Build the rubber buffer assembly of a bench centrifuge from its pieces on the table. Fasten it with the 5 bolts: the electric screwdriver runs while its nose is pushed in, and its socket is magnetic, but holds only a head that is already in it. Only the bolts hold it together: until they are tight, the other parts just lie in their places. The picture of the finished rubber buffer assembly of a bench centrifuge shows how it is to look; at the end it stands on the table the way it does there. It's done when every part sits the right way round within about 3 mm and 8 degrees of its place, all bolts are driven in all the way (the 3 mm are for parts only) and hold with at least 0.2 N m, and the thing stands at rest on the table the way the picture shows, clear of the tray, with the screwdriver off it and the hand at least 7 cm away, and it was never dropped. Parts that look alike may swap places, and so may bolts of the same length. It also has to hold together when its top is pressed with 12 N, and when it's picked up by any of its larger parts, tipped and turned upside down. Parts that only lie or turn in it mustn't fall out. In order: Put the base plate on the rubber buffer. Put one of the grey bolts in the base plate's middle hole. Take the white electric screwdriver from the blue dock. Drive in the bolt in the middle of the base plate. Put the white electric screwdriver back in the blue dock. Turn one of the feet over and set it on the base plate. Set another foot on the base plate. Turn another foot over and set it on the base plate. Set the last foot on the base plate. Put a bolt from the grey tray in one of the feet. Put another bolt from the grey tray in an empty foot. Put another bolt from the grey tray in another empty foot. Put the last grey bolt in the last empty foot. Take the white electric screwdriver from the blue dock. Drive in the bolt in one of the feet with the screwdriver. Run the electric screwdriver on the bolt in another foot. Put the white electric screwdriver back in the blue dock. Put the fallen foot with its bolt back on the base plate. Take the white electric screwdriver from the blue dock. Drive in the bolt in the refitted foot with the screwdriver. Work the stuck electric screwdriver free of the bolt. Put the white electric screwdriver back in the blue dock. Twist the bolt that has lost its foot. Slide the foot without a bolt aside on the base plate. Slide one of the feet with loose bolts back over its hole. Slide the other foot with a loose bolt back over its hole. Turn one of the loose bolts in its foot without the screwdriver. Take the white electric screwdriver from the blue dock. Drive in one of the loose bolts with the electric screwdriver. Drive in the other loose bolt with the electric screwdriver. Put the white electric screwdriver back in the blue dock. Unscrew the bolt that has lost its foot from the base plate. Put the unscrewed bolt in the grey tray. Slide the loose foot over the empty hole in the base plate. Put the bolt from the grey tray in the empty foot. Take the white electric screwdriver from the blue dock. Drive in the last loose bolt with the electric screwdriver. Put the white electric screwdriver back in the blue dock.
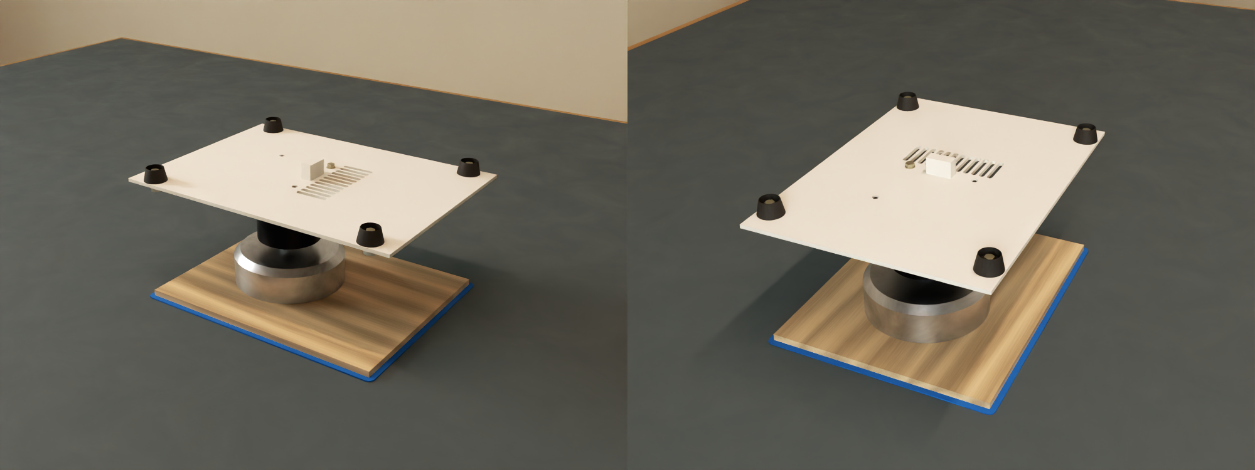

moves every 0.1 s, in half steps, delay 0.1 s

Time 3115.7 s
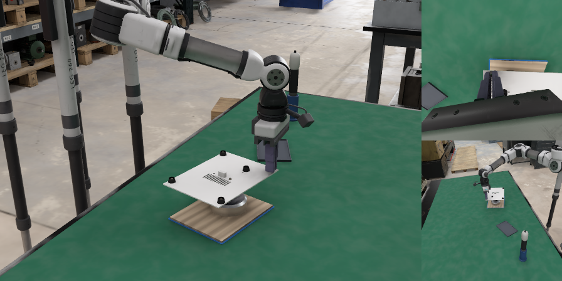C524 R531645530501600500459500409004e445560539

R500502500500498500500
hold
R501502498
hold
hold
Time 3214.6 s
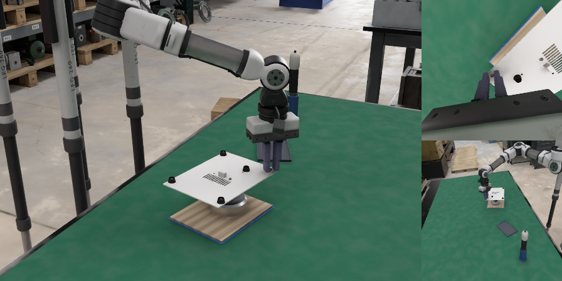C524 R531644530502600500400501492012e446556540

R500500500502616501500
R500500500500618500500
R500500500501618498500
R500500500501600498500
R500500500502558501500
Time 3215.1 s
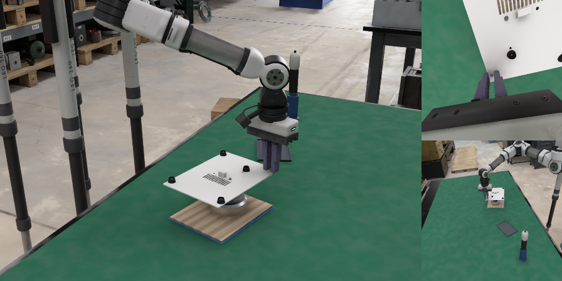C524 R531644530501600500437501578012e447552541

R500500500500520500488
R500500500500502500500
hold
hold
hold
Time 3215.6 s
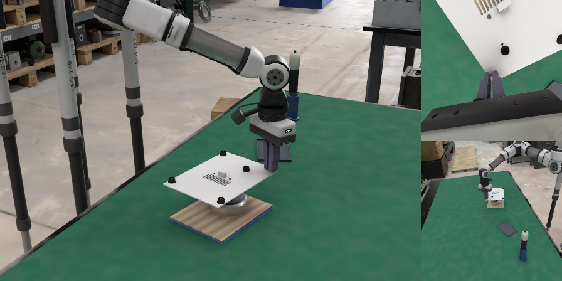C524 R531644530501600500445501583006e448552541

hold
R500500500500484500500
R500500500500442500500
R501500498500404500500
R501500498498386499500
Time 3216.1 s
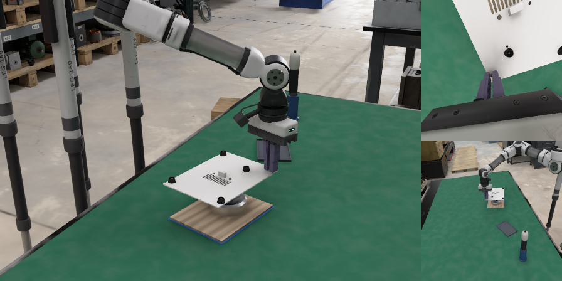C524 R531644530501600500420501559006e447553541

R501500498498384499500
R501500498498384499500
R501500498497384500500
R501500498497384500500
R501500498497382500500
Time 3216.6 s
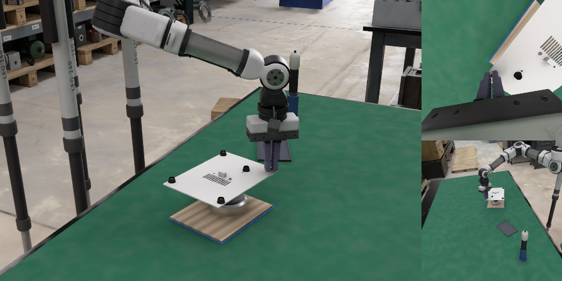C524 R531644530501600500407501464006e446557540

R501500498500382500500
R501500498500384500500
R501500498500384500500
R501500498498384499500
R501500498498384499500
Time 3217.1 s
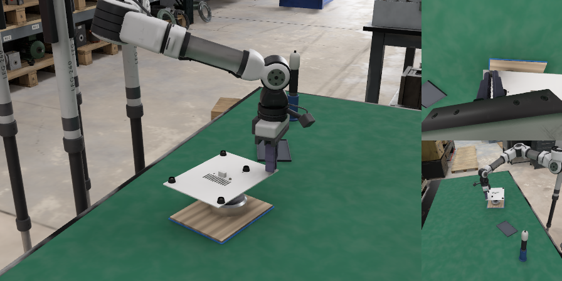C524 R531644530500600501480501402006e445560540

R500500497498384499500
R501500498498382499500
R501500498498382499500
R501500498498384499500
R501500498499384502500
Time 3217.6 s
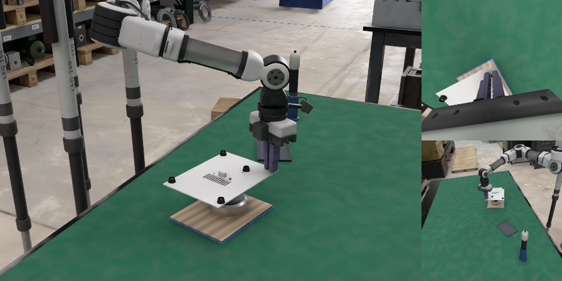C524 R532644530500600500572500431006e444562539

R498500499497384500500
R498500499498382499500
R500500500500382500500
R500500500499384502500
R500500500499384502500
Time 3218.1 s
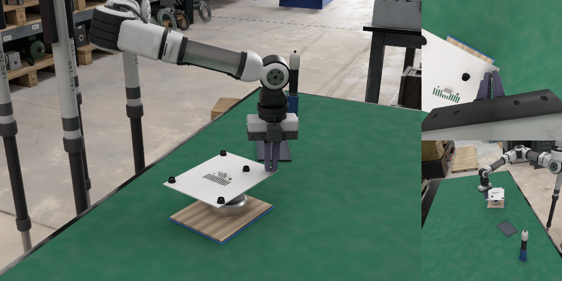C524 R531644530500600500597500524006e444564539

R500500500500384500500
R501500498500382500500
R501500498498400499500
R501500498498440499500
hold
